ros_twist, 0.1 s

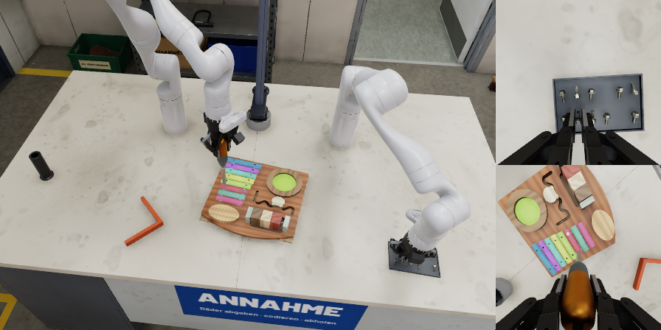R 361 -85 219, 0 1 -100, 76 -65 -1, 34. L 570 493 43, -19 2 -98, 14 99 0, 8. Camera 1191 88 1103, -65 -7 -75, -11 99 0

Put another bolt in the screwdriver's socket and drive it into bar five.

right_twist: {linear: {x: 0.000, y: 0.000, z: 0.000}, angular: {x: 0.00, y: 0.00, z: 0.00}}
right_gripper: {position: 0.000}
left_twist: {linear: {x: -0.005, y: 0.000, z: -0.039}, angular: {x: 0.00, y: 0.00, z: 0.00}}
left_gripper: {position: 0.009}
